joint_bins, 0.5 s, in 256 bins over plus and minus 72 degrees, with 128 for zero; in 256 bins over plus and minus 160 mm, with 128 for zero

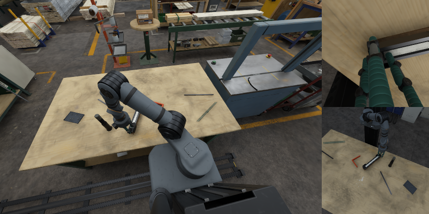R joints -26 -31 52 114 -7 16 -43, 387 347 58, 0 -1 -100, 99 15 0, 45. Torso joints 804. Base. Camera 10 156 867, 55 -10 -83, -18 -98 0

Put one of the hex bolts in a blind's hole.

128 128 123 130 128 132 127 99 128 128 128 128
